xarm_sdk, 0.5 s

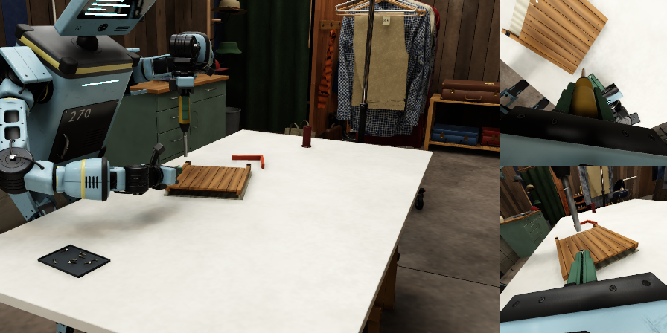R 504 -48 871, -3 99 -15, 100 3 0, 2. L 503 2 1041, 0 -1 -100, 65 -76 1, 34. Base. Camera 1361 -1259 1328, -43 86 -29, 89 45 2
right.set_servo_cartesian([504.5, -48.2, 870.6, -179.8, -81.1, 91.4])
right.set_gripper_position(14)
left.set_servo_cartesian([502.7, 1.7, 1041.3, 179.7, 0.2, 40.7])
left.set_gripper_position(263)
base.move(0.0, 0.0, 0.0)

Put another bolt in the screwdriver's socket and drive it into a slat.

right.set_servo_cartesian([504.0, -48.3, 870.0, -179.5, -81.1, 91.1])
right.set_gripper_position(2)
left.set_servo_cartesian([504.4, -39.0, 1038.6, 179.8, 0.2, 40.2])
left.set_gripper_position(190)
base.move(0.0, -0.1, 0.0)
